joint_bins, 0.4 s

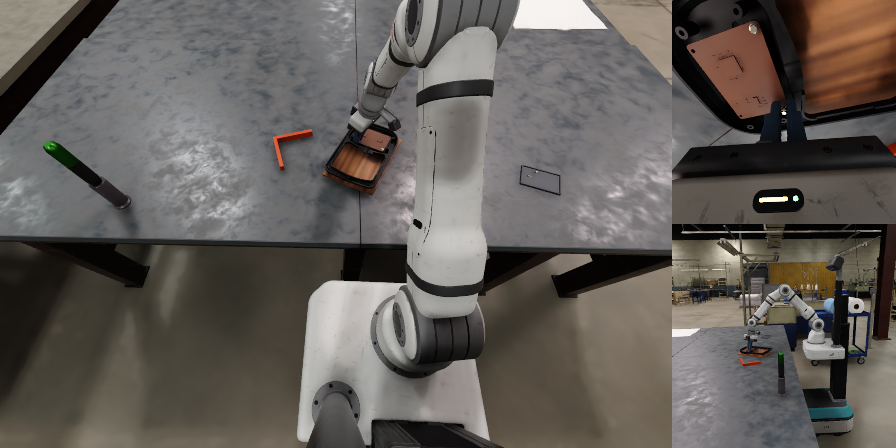R joints -7 38 101 17 32 -60, 639 108 39, 16 17 -97, -81 59 -3, 6. Torso joints 405. Base. Camera -12 153 658, 48 2 -88, 4 -100 0

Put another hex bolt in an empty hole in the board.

128 128 128 128 128 128 49 128 128 128 128
